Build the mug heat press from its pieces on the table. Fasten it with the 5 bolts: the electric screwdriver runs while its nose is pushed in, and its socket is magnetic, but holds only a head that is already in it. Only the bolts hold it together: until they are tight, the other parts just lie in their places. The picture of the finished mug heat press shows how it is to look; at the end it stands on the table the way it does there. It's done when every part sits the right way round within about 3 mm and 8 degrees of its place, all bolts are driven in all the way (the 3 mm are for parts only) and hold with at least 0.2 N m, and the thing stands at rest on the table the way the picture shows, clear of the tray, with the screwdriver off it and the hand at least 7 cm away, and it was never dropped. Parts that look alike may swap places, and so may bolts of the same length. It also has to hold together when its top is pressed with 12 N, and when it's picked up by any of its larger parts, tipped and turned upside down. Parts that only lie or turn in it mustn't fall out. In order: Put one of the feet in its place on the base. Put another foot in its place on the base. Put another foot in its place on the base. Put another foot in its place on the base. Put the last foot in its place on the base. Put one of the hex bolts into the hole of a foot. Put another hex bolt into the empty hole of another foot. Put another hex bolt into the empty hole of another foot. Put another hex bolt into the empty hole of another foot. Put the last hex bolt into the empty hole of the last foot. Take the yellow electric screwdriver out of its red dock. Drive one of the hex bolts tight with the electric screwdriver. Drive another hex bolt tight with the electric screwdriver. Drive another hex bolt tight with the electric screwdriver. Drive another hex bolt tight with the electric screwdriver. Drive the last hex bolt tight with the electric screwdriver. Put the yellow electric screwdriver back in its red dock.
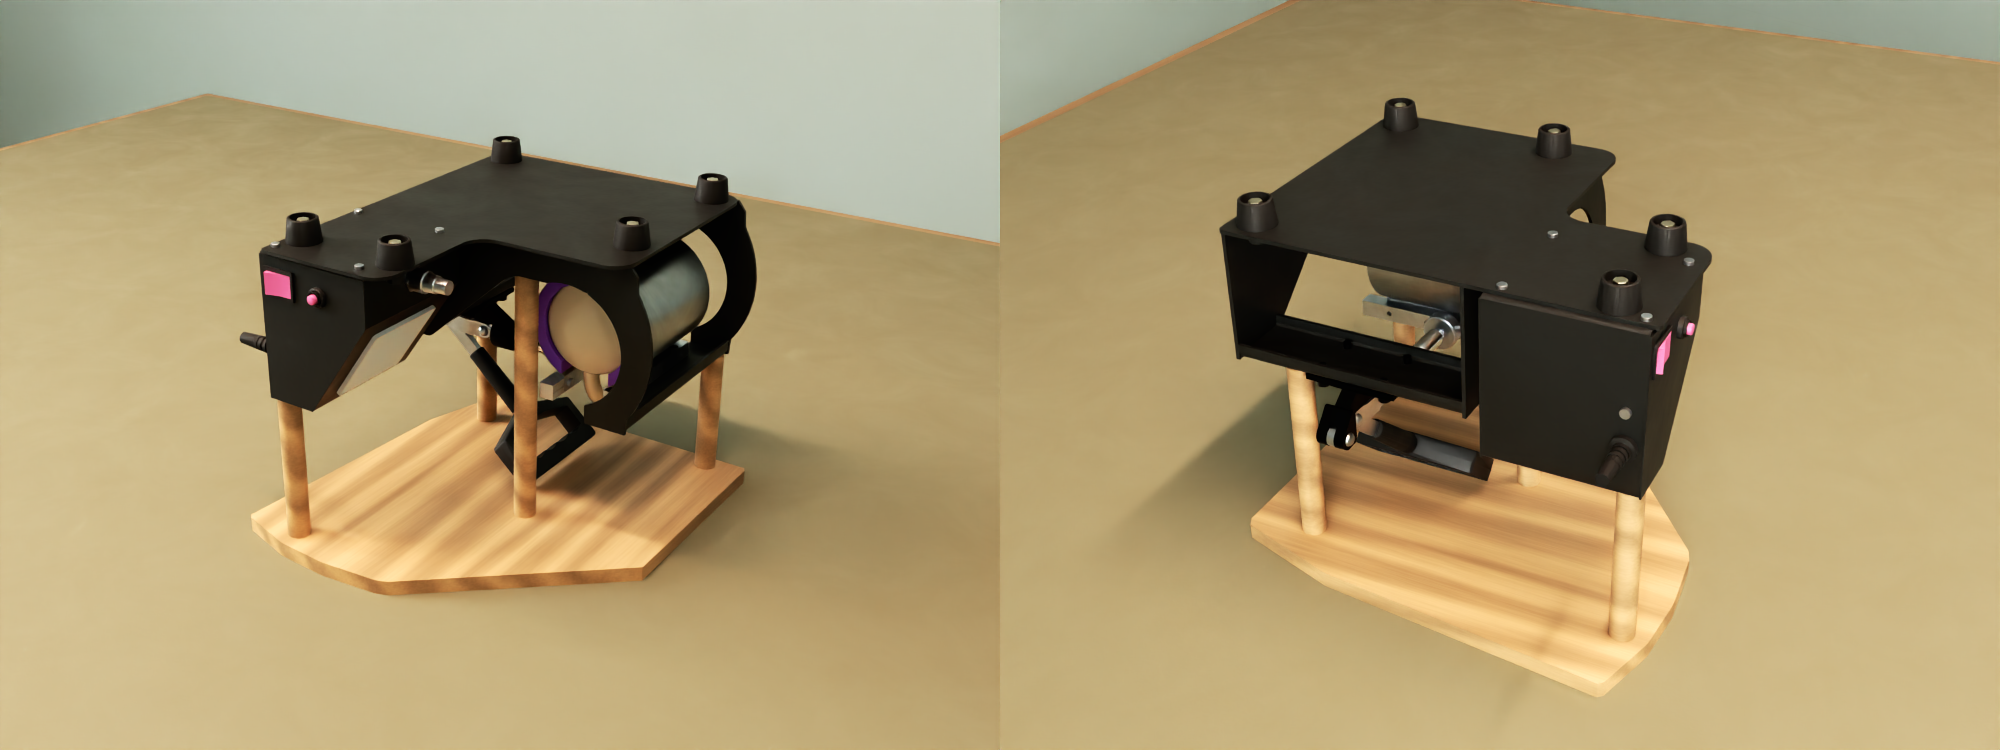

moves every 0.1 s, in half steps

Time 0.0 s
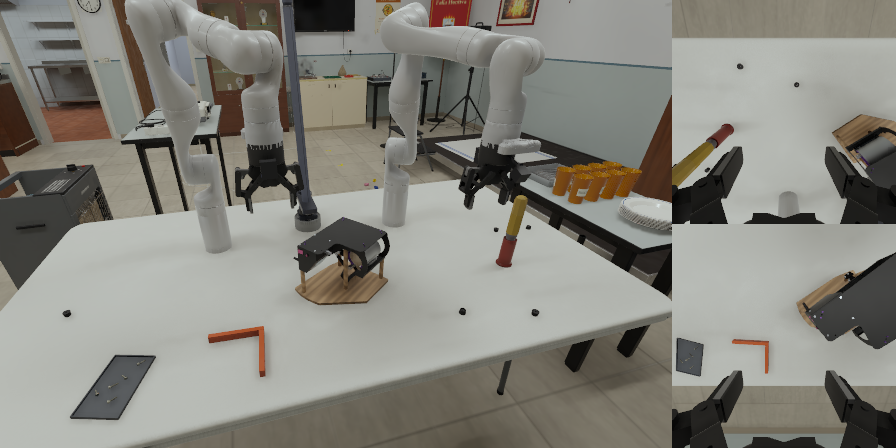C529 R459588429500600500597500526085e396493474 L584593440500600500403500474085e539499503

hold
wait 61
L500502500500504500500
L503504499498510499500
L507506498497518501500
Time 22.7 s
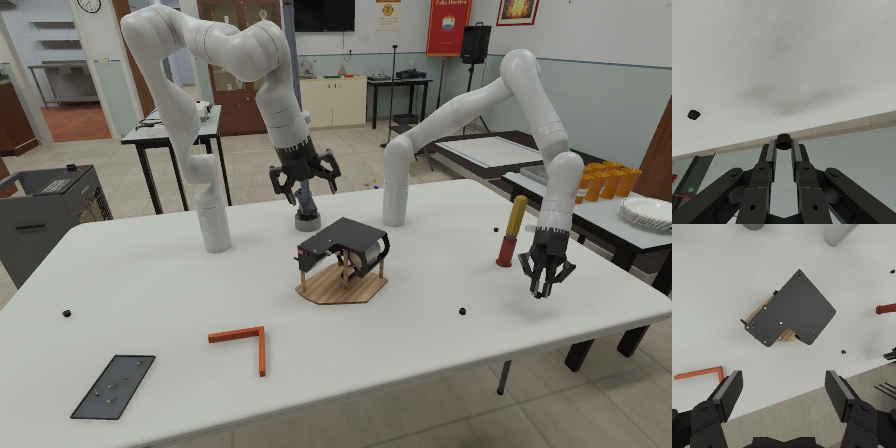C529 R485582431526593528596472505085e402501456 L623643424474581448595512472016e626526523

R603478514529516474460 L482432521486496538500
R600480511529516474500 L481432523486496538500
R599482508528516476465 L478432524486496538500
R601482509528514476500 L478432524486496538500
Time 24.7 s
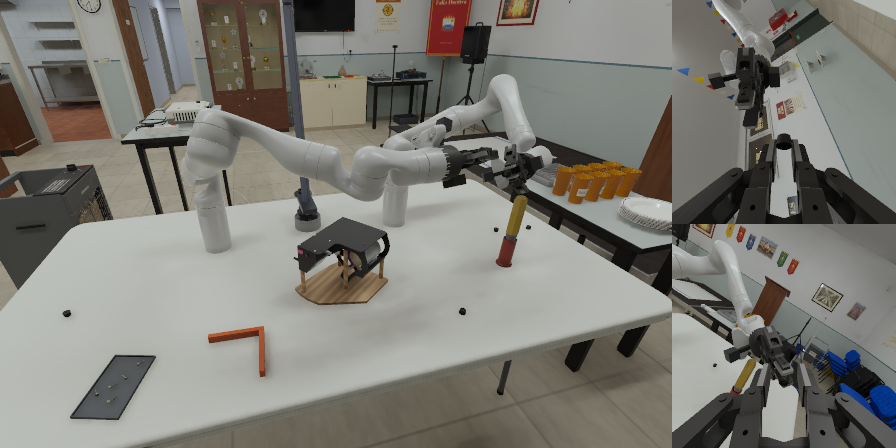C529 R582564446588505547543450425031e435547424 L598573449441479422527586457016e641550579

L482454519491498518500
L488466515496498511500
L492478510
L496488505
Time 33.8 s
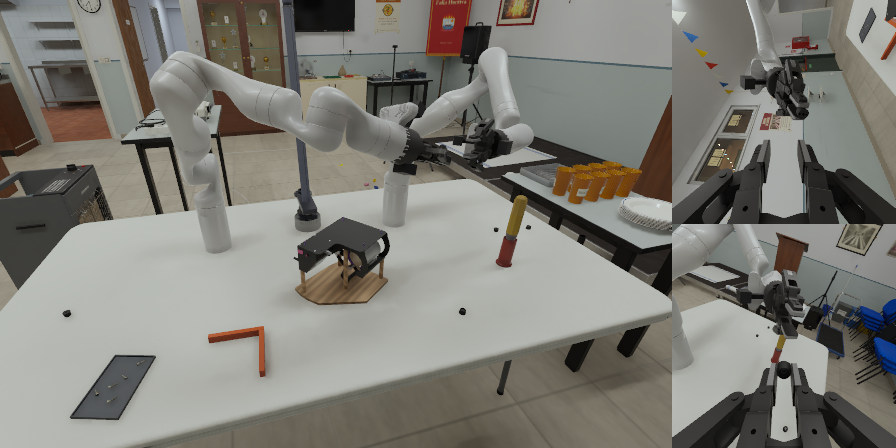C529 R552564441579541547558476423015e420522434 L572561452432486428491599489030e628528576

R403500480501502532500 L436490500529512513500
R409498482501502532500 L434492501531512514500
R419498483499502525500 L436490500531512514500
R432498488499502519500 L435488502531512514500
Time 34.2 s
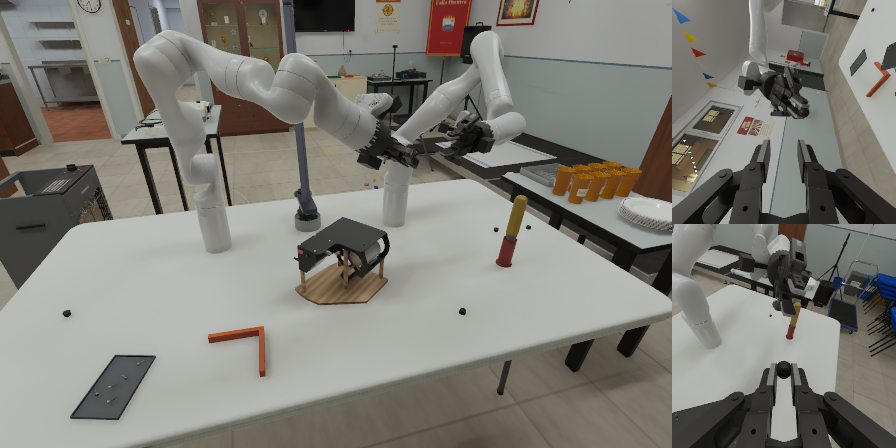C529 R534564437571555545560488421015e411513442 L558559453427495432481597513030e619516570

R450502492500500511500 L437488503531510514500
R467502497 L437490503532510512500e447456481
R484502498 L440490501530508511500
L442490500526508510500
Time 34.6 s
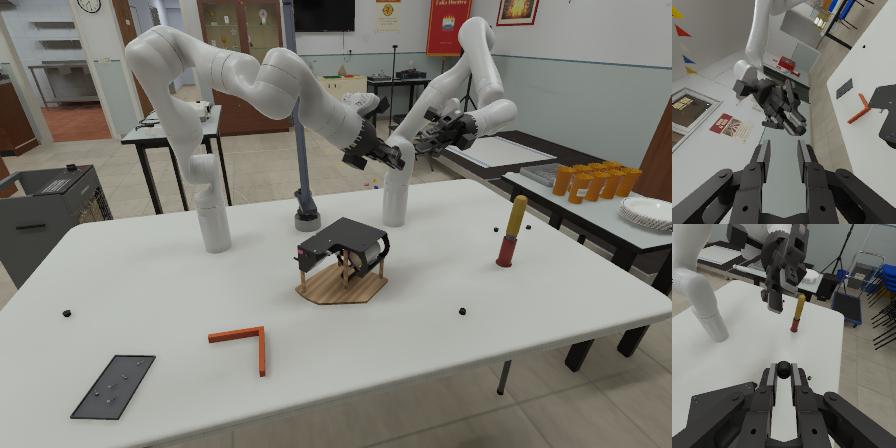C529 R528564437569557545560490421015e407510443 L545557453423504437475590536030e607506566

L449492499521506508500
L458494499513504505500
L468496499
L479496499
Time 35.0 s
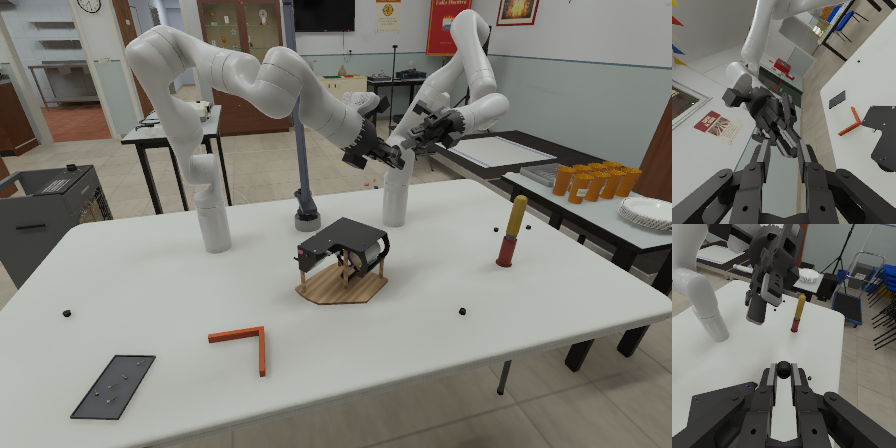C529 R528564437569557545560490421015e408510443 L537555453421506439473586544030e600501563

L491498501500500500500
hold
L502500501
hold
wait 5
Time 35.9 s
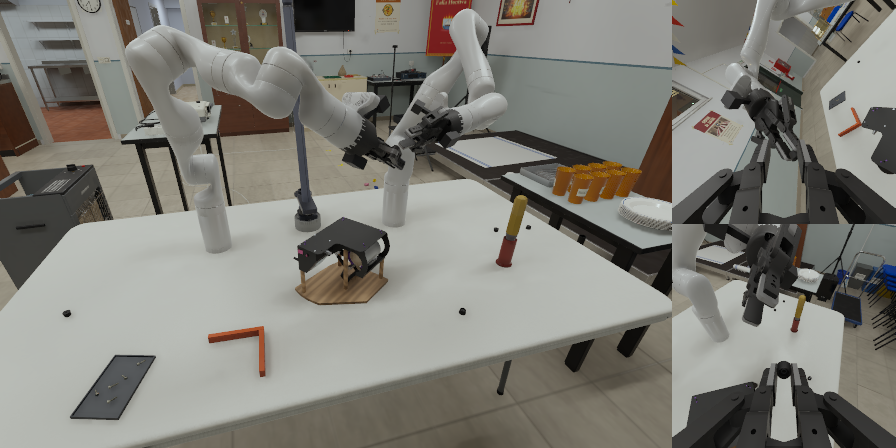C529 R528564437569557545560490421015e408510443 L536555453421506439473586544030e599500563

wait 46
R499502504497498501500 L504502501499500497500
R495508509494496506500 L512506507497500490500
R489516517488492510500 L526516516496502482500
R483528528481486517500 L542528526495502473500
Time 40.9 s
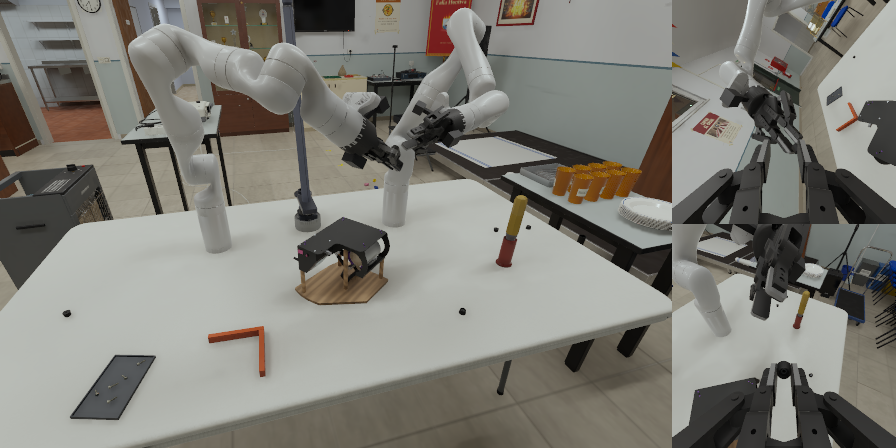C529 R527565438565561544563489423015e409509445 L539557455421510439479588543030e596499565

R477542539475482521500 L557538536493504468500
R470550548473480522500 L569546544492506463500
R466554553473482522500 L577550547492508463500
R462558557472482524500 L580552548494510464500e501506526
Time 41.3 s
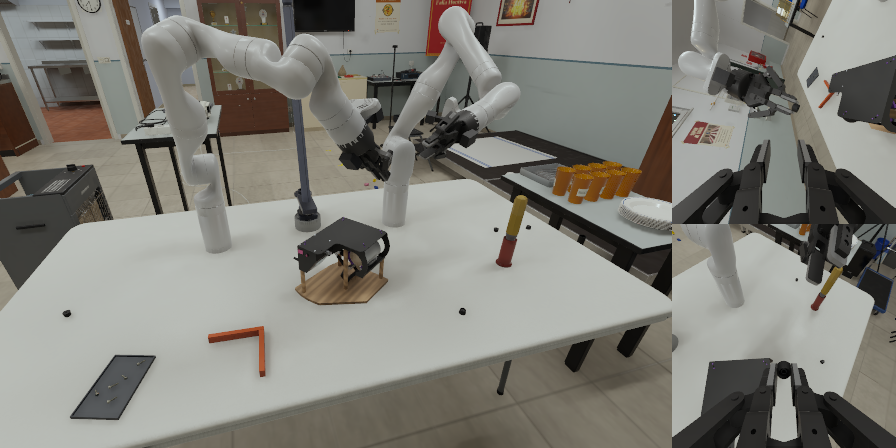C529 R521576448549578539574486435015e412505453 L553566463424526441503593538030e591498571

R462558557472480524500 L582554549494510464500
R460558556472480524500 L581552547495512462500
R460558556473480522500 L581552547495514462500
R462556558473480522500 L581554547497514463500
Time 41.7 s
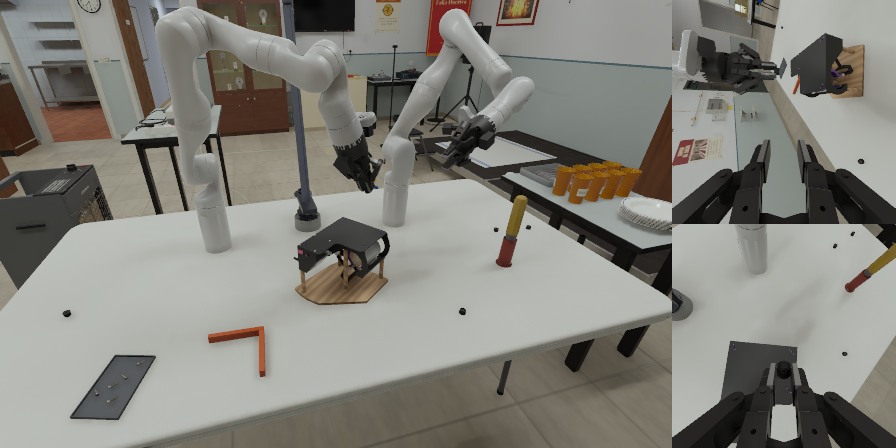C529 R513588460530591529585487449015e416500463 L570576473429543445530590532030e593500575

R462558557473482522500 L585556548496514464500e522514516
R460562556472482524500 L584554545496516464500
R462562552473482522500 L584554545496518464500
R463560550473482520500 L582554545498520465500
